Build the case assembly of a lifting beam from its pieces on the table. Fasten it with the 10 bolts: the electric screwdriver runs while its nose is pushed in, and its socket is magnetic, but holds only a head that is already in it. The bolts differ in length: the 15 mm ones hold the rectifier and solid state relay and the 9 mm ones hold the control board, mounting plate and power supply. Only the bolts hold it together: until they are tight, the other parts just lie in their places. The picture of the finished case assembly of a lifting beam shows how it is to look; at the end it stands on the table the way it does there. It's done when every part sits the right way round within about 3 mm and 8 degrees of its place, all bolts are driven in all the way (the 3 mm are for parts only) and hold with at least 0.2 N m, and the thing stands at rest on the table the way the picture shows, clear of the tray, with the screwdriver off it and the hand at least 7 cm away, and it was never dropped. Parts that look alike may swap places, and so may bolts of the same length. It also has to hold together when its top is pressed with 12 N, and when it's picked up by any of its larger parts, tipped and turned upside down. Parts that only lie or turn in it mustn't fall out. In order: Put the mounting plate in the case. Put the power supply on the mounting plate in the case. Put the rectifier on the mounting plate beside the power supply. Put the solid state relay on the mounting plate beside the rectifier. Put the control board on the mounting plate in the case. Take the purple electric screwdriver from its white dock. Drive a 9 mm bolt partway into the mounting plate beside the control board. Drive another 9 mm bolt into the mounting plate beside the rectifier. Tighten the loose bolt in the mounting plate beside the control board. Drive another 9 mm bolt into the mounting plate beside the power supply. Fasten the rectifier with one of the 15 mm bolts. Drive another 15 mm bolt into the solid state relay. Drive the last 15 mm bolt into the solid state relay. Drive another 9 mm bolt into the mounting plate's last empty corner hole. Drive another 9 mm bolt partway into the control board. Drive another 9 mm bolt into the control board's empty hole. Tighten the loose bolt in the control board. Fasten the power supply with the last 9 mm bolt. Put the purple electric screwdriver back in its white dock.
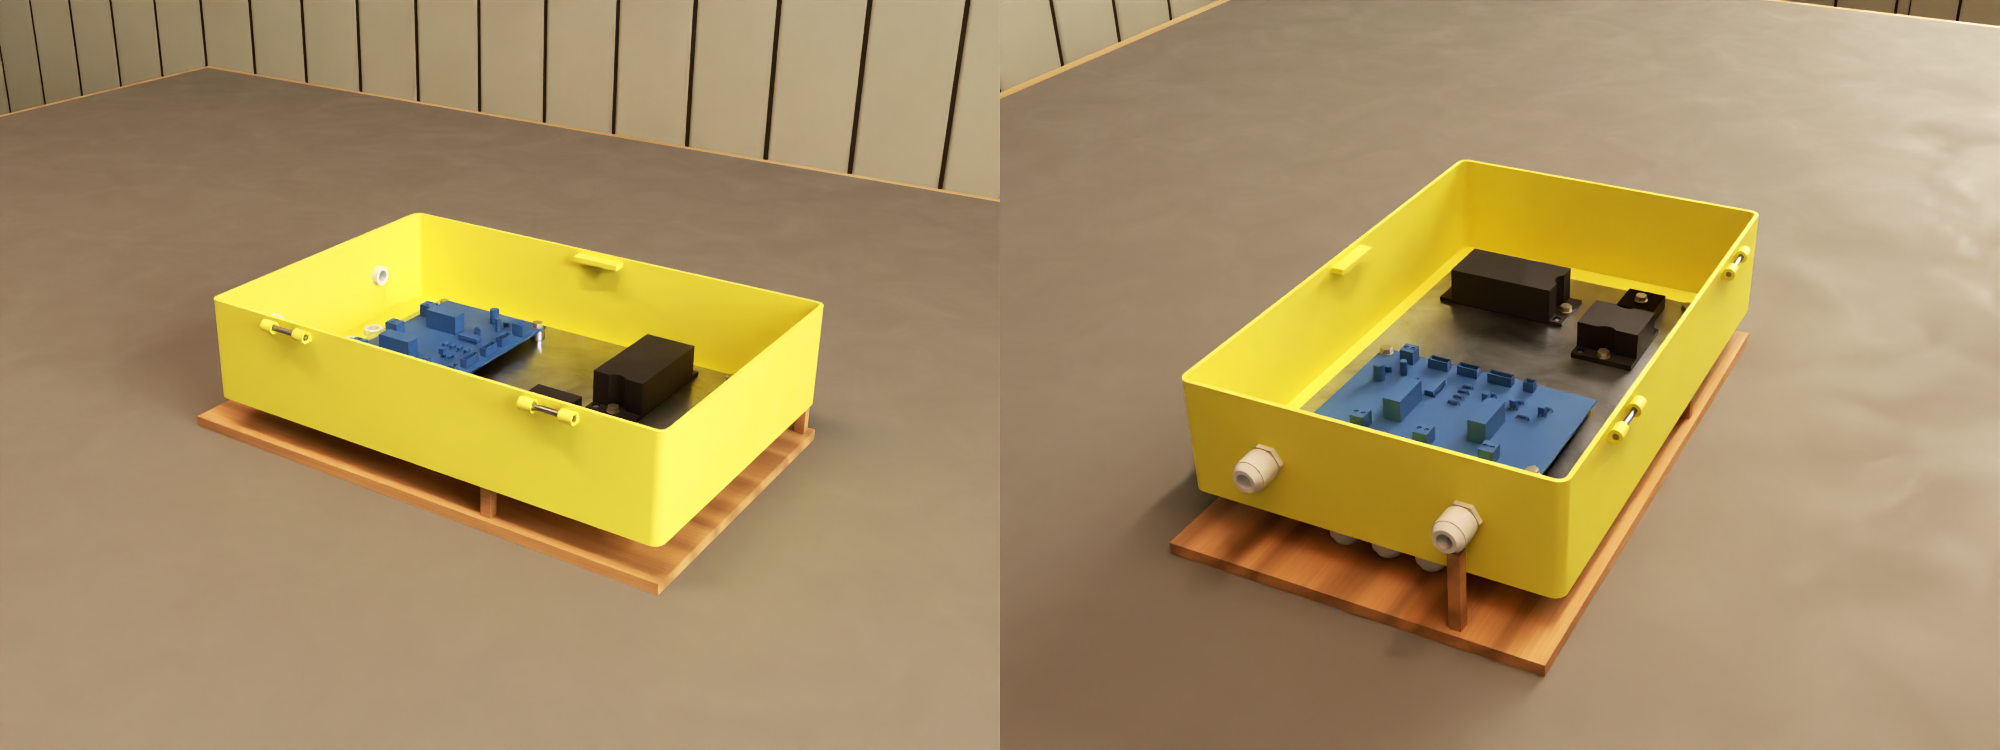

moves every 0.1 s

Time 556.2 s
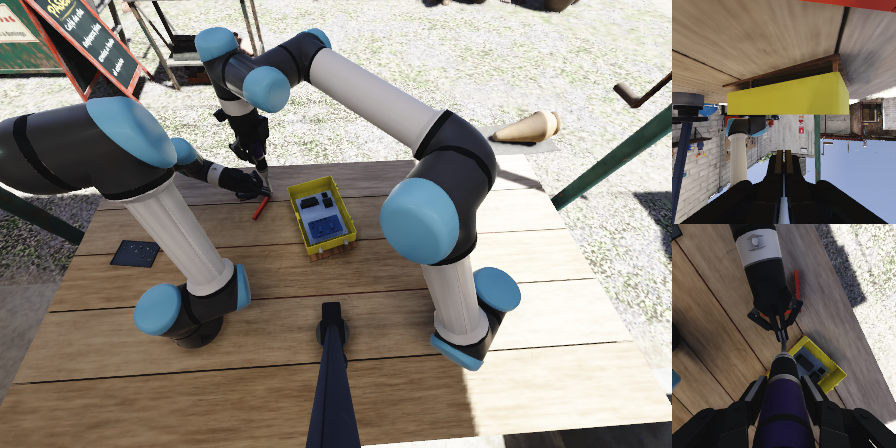C560 R443636385501600500543499590044 L440680386594523476524500597002

R500499500500481501500
R501499500500481501500
R500499500500481500500
R500499500500482500500
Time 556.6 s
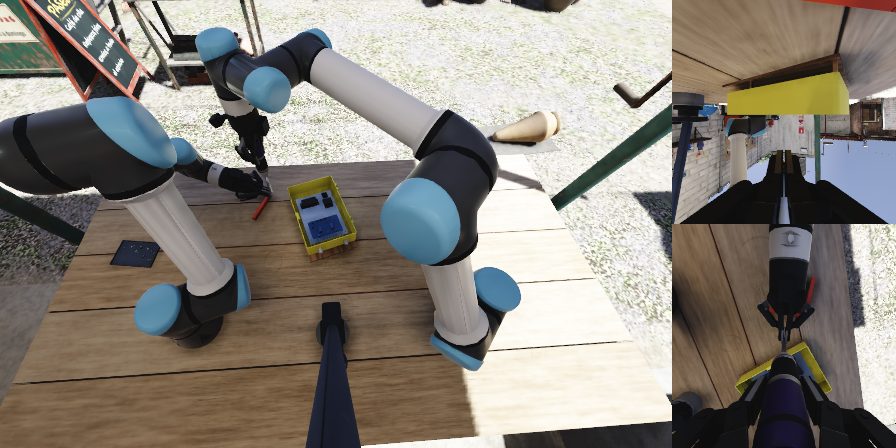C560 R443636385500600500515500599044 L440680386594523476524500597002

R500499500500482500500
R500499500500487500500
R500499500500500500500
R500499500500509500500
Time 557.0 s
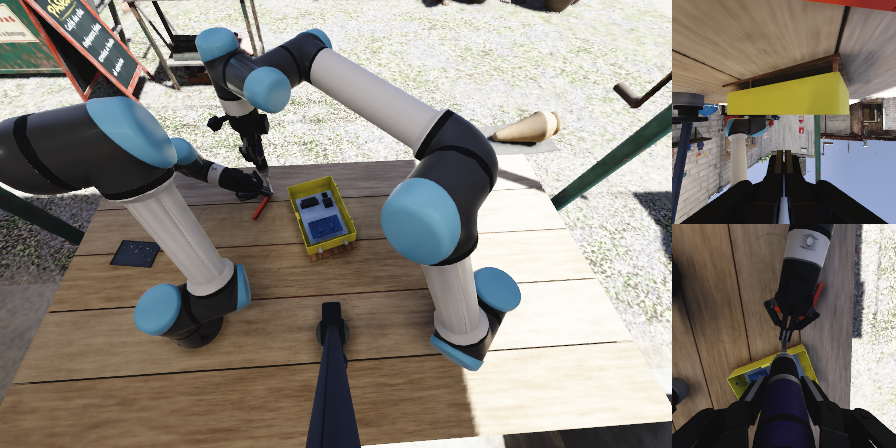C560 R443636385500600500505500600044 L440680386594523476524500597002

hold
hold
hold
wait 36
L500500500500500500514
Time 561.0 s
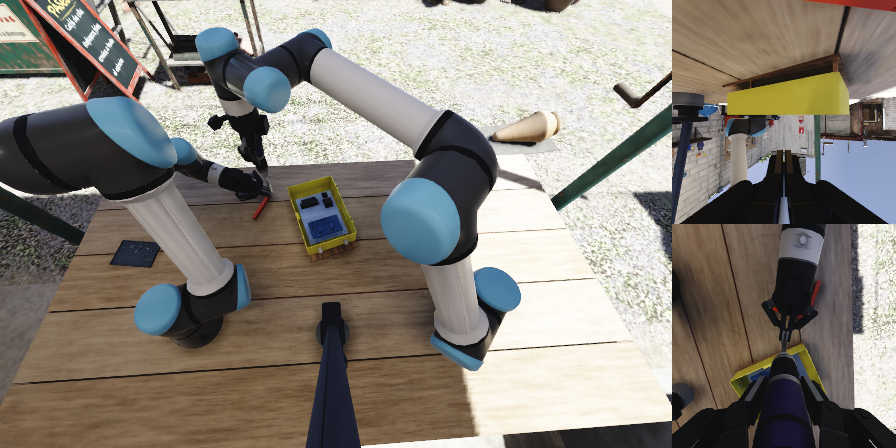C560 R443636385500600500509500600044 L440680386594523476524500597002

L500500500500500500507
hold
hold
hold
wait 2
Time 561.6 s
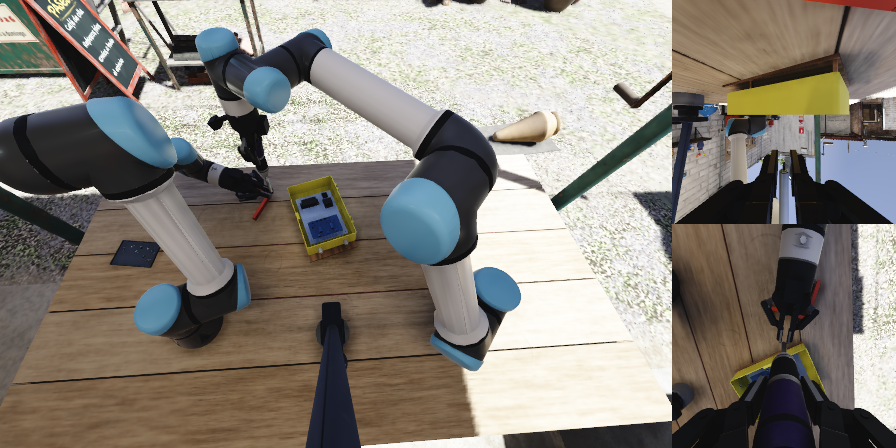C560 R443636385500600500509500600044 L440680386594523476524500597013

L495501501
L487501503
L479501501
R500498500 L474503496500500501500
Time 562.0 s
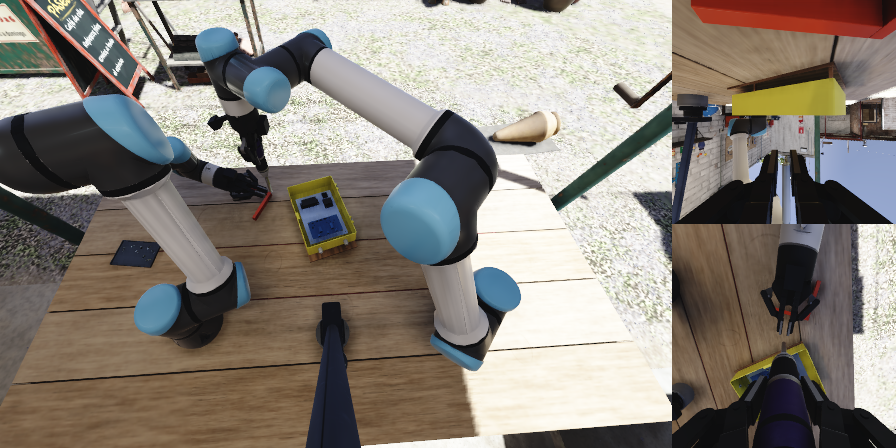C560 R443636385500600500509500600044 L433681386594523477524500597013

R500496500 L467505490500499504500
R502493501 L460507484500498507500
R508494503 L456508480499496511500
R515498505 L455508479499494515495
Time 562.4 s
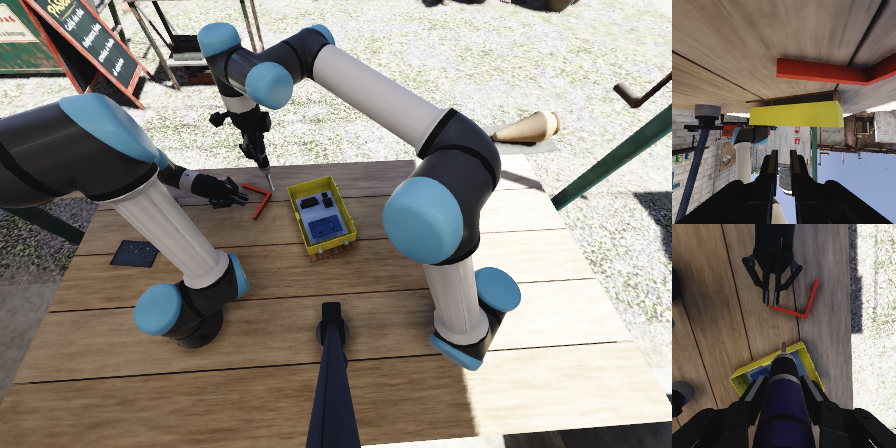C560 R445634386500600500509500600044 L416684379592534481519503598013

R524504509 L455507479498493518500
R533507514 L455508479497492519496
R539510516 L455508479497490520500
R543512517 L454509478496489521500
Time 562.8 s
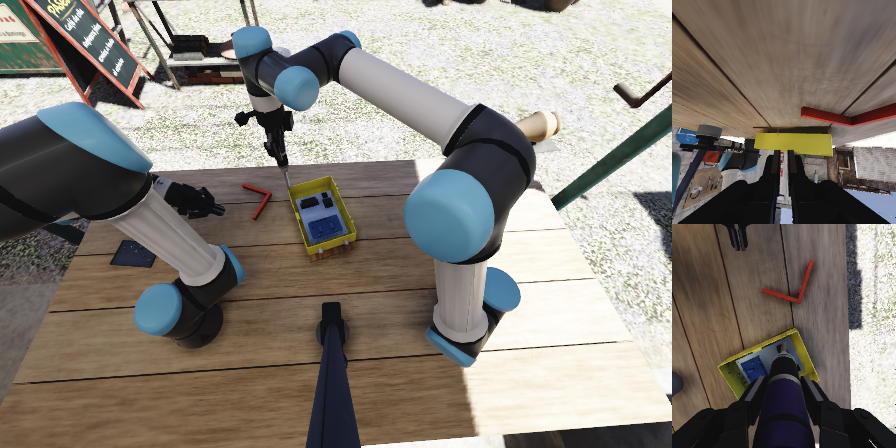C560 R460638392500600500509500600044 L396687369582557492502510599008

R544512518500500500500 L454508478495488521500
R544512518 L454508478494486521500
R543513518 L454508478494484522500
R542515518 L453509478493483523500
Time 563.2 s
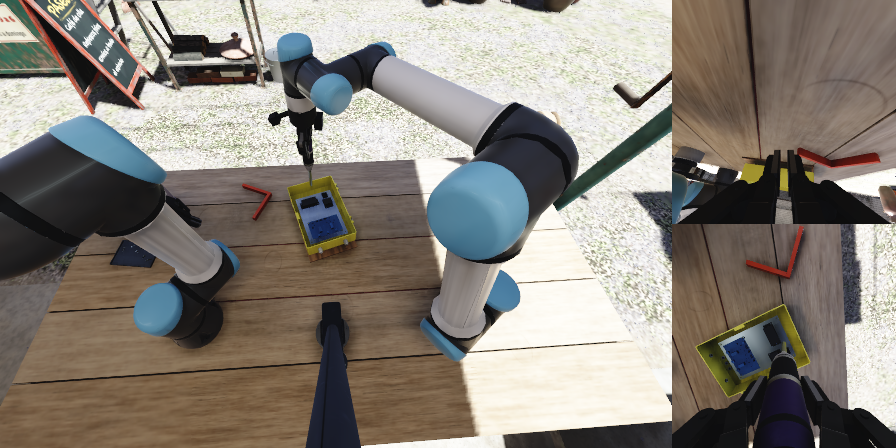C560 R479645400499600500509500600044 L376691360562579503476515596008

R538516516 L453508478492481522500
R533517513 L453508478492479522500
R523517508 L453508477491478522500
R512518505 L453508477491477522500
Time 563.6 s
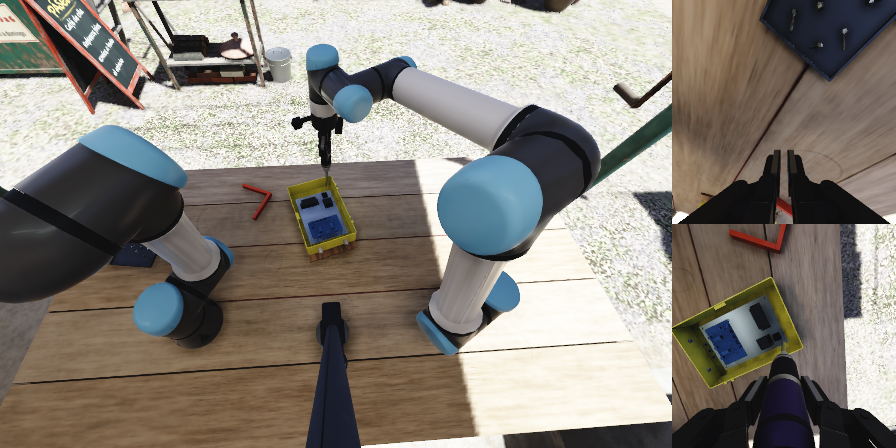C560 R491653405499600500509500600044 L355695350533594507443514581008

R504516502 L453508477491476522500
R501515500 L453508477491476521500
R500510500 L454508478493480518500
L457508479495485514500
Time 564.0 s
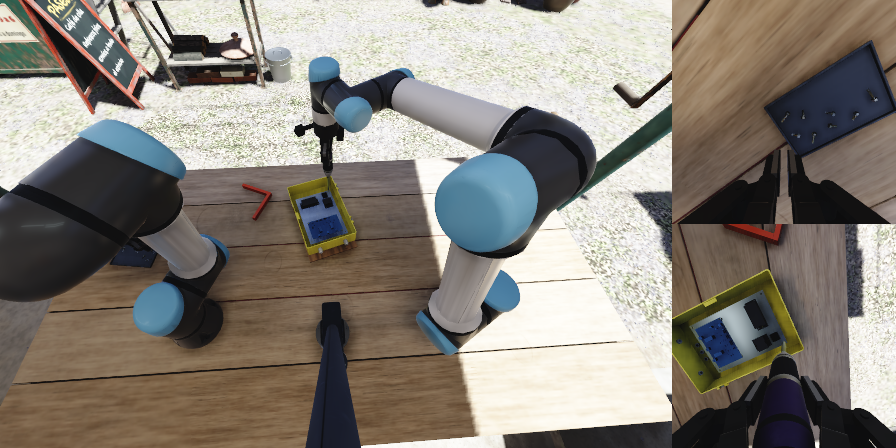C560 R492659405500600500509500600044 L335698340506600502418504557008

L466509482497490509500
L476509488
L486509494499499502500
L494511497
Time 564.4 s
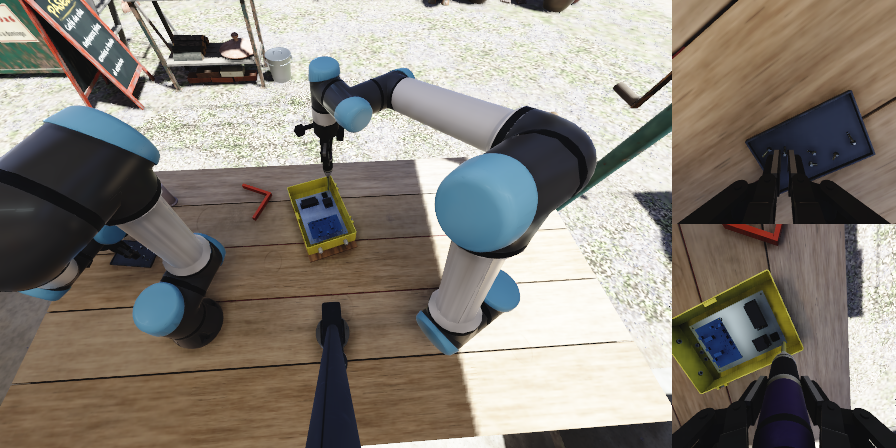C560 R492659405500600500509500600044 L326702335501600501414500552008

L498508499
hold
hold
hold
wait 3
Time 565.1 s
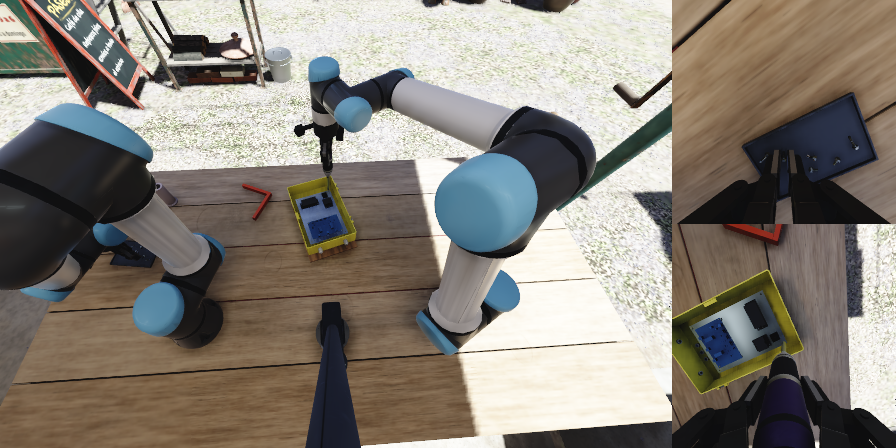C560 R492659405500600500509500600044 L326704335500600500415500552008

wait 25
R500500500
R500502500
R500504499
R500503499
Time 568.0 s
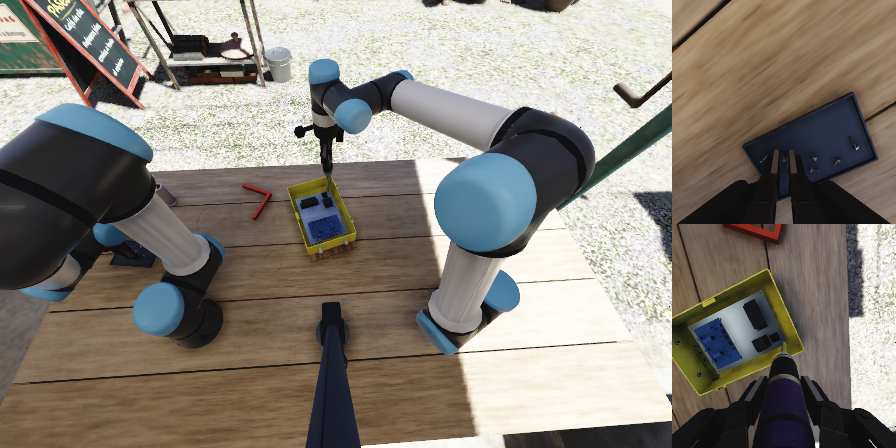C560 R492660405500600500509500600044 L326704335500600500415500552008

R500502500
R500502500
R500503500
R500503500
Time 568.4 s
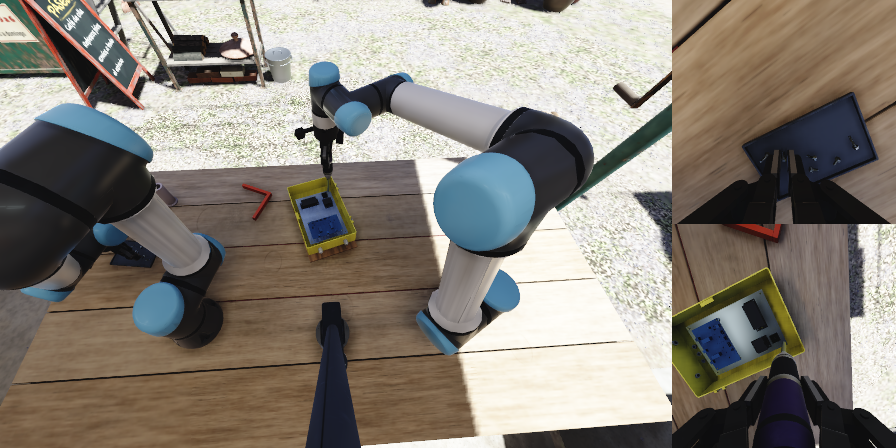C560 R492662405500600500509500600044 L326704335500600500415500552008

R500502500
R500499500
hold
hold
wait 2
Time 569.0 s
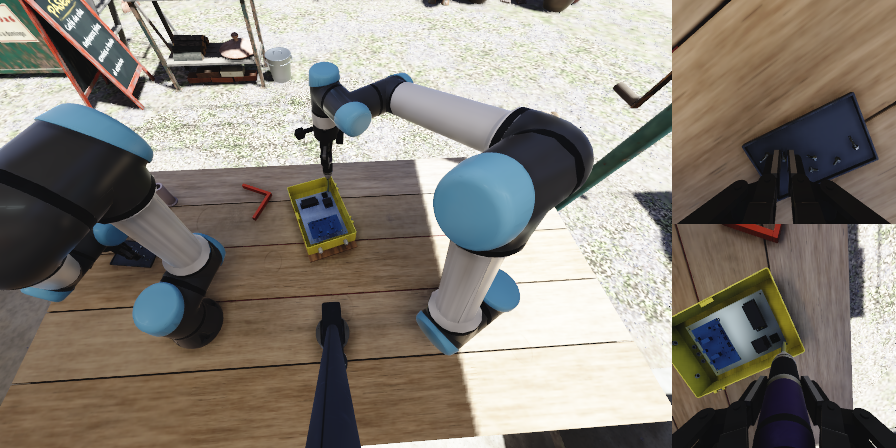C560 R492661405500600500509500600044 L326704335500600500415500552008

hold
hold
hold
hold
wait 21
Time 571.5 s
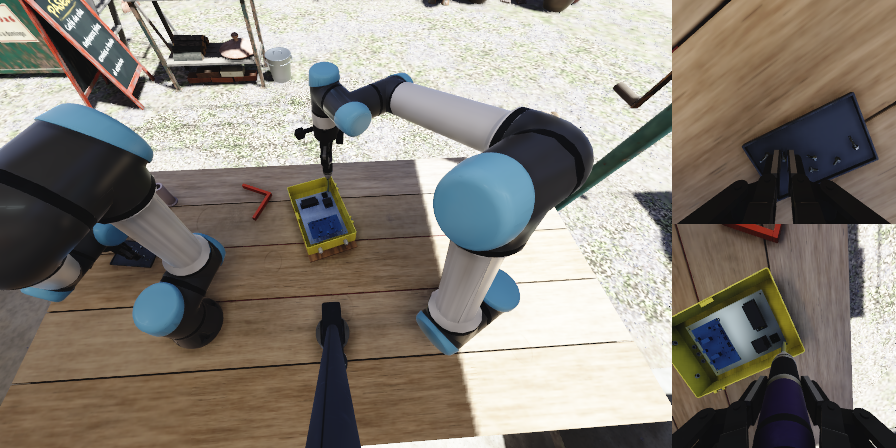C560 R492661405500600500509500600044 L326704335500600500415500552008

hold
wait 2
L500501500500499500500
R499500499 L500505499500494500500
L500508499500492500500
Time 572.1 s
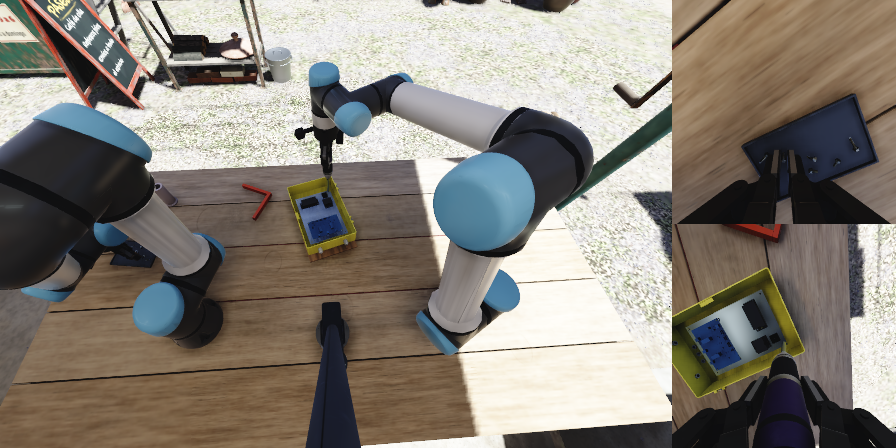C560 R492661405500600500509500600044 L326705335500600500413500549008

L500508499500495500500
R501500499 L500506500
L500505500
R502501499 L500505500
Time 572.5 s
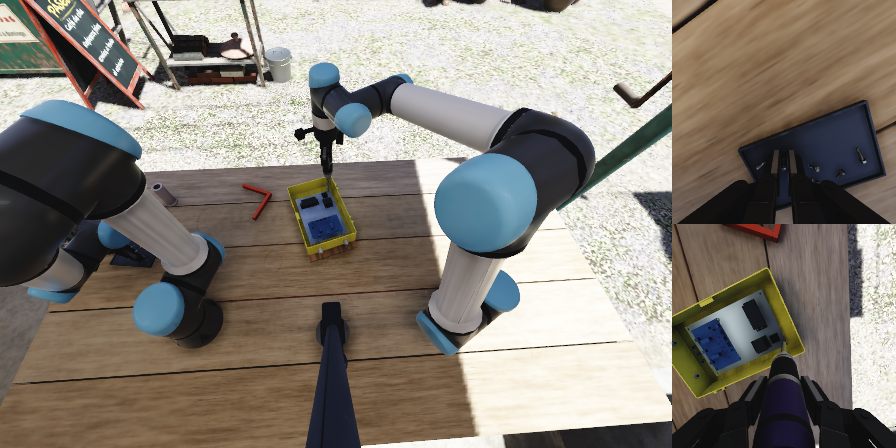C560 R492661405500600501509499600044 L326708335500600500411500545008

R502501500
R501501501 L500501500
R500501502 L500501500
R499501502
